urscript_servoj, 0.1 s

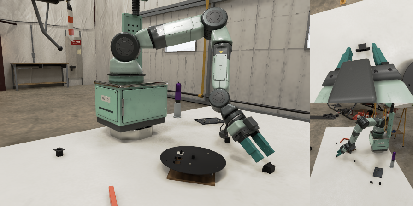R joints -49 70 -30 115 11 -38 38, 535 119 809, 77 -2 -64, -3 -100 0, 62. Camera 806 -572 1091, -74 65 -19, 66 75 2
servoj([-0.8596, 1.2131, -0.5304, 1.9988, 0.2006, -0.6682, 0.6586])
rq_move(88)

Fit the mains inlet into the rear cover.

servoj([-0.8518, 1.2346, -0.5250, 1.9800, 0.2057, -0.6720, 0.6591])
